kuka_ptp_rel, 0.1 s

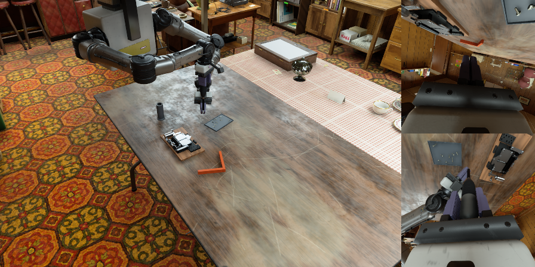R joints 88 -2 -90 85 88 -90 -104, 460 132 310, -1 0 -100, 20 -98 0, 32. L joints 35 54 -76 118 17 -26 43, 435 141 118, 55 -62 -57, 71 70 -8, 2. Torso joints 725. Base. Camera 1413 -909 1083, -54 57 -62, 74 68 -2

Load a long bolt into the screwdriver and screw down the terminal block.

R: PTP_REL {A1 0.00, A2 0.05, A3 0.00, A4 0.12, A5 0.01, A6 -0.01, A7 0.07}
R: GRIP(0.0)
L: PTP_REL {A1 -0.34, A2 -0.05, A3 0.27, A4 0.21, A5 -0.86, A6 -0.47, A7 -0.06}
L: GRIP(0.0)
